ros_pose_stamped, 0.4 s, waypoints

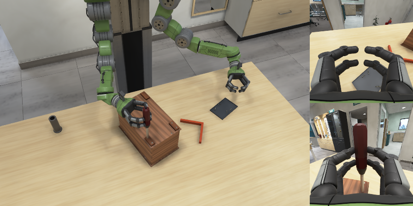R 698 -163 1096, 86 50 8, 50 -87 -3, 23, tips 18 -20 145, 18 19 145, -18 19 145, -18 -20 145. L 566 420 920, 91 -33 -26, -35 -94 0, 12, tips 18 14 131, 18 -14 131, -18 -14 131, -18 14 131. Base. Camera 1341 -361 1988, -61 23 -76, 34 94 0
right_pose: {position: {x: 0.6981, y: -0.1629, z: 1.0961}, orientation: {x: -0.656, y: -0.166, z: -0.709, w: 0.199}}
right_gripper: {position: 0.0226}
right_thumb: {thumb_x: 0.0179, thumb_y: -0.0200, thumb_z: 0.1453}
right_index: {index_x: 0.0184, index_y: 0.0186, index_z: 0.1454}
right_middle: {middle_x: -0.0184, middle_y: 0.0190, middle_z: 0.1455}
right_ring: {ring_x: -0.0184, ring_y: -0.0196, ring_z: 0.1452}
left_pose: {position: {x: 0.5662, y: 0.4204, z: 0.9204}, orientation: {x: 0.780, y: -0.140, z: 0.601, w: 0.107}}
left_gripper: {position: 0.0119}
left_thumb: {thumb_x: 0.0184, thumb_y: 0.0139, thumb_z: 0.1307}
left_index: {index_x: 0.0184, index_y: -0.0140, index_z: 0.1305}
left_middle: {middle_x: -0.0184, middle_y: -0.0138, middle_z: 0.1306}
left_ring: {ring_x: -0.0184, ring_y: 0.0136, ring_z: 0.1307}
base: {forward: 0.0000, left: 0.0000, turn_left: 0.000}

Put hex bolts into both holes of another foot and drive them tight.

right_pose: {position: {x: 0.6981, y: -0.1631, z: 1.0892}, orientation: {x: -0.660, y: -0.166, z: -0.705, w: 0.200}}
right_gripper: {position: 0.0077}
right_thumb: {thumb_x: 0.0185, thumb_y: 0.0019, thumb_z: 0.1357}
right_index: {index_x: 0.0194, index_y: -0.0153, index_z: 0.1274}
right_middle: {middle_x: -0.0174, middle_y: -0.0158, middle_z: 0.1266}
right_ring: {ring_x: -0.0184, ring_y: 0.0143, ring_z: 0.1272}
left_pose: {position: {x: 0.5666, y: 0.4203, z: 0.9202}, orientation: {x: 0.779, y: -0.140, z: 0.601, w: 0.106}}
left_gripper: {position: 0.0117}
left_thumb: {thumb_x: 0.0184, thumb_y: 0.0138, thumb_z: 0.1308}
left_index: {index_x: 0.0184, index_y: -0.0138, index_z: 0.1303}
left_middle: {middle_x: -0.0184, middle_y: -0.0139, middle_z: 0.1305}
left_ring: {ring_x: -0.0184, ring_y: 0.0137, ring_z: 0.1306}
